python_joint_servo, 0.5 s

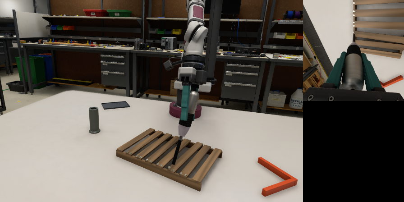R joints -8 32 88 -14 47 -72, 519 72 189, 34 3 -94, -88 35 -31, 36. Camera 1126 136 428, -91 -27 -31, -29 96 3
arm.servo_j([-0.148, 0.552, 1.535, -0.249, 0.823, -1.256])
arm.gripper.move(0.036)

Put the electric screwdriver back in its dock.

arm.servo_j([0.013, 0.407, 1.619, -0.283, 0.930, -1.050])
arm.gripper.move(0.026)
